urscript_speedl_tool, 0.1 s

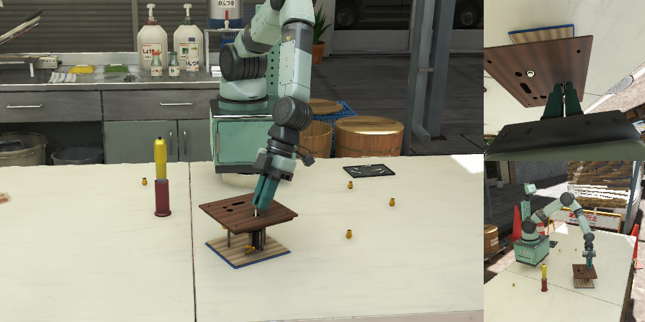R 49 573 1330, -32 92 -24, 59 0 -81, 11. Camera 707, 0 33 94, 100 -1 0

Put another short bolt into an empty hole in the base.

speedl(in_tool([0.004, -0.003, 0.013, 0.00, 0.00, 0.00]), a=5)
rq_move(255)
